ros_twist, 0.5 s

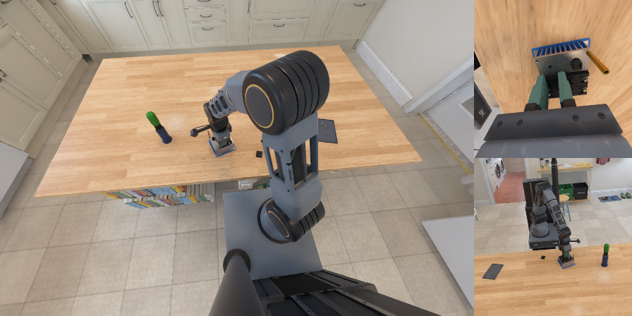R 408 186 64, 0 1 -100, 94 34 0, 20. Base. Camera 4 159 654, 47 -5 -88, -11 -99 0

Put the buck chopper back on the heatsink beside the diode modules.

twist: {linear: {x: 0.000, y: 0.000, z: -0.008}, angular: {x: 0.00, y: 0.01, z: 0.00}}
gripper: {position: 0.000}
cmd_vel: {linear: {x: 0.000, y: 0.000}, angular: {z: 0.000}}
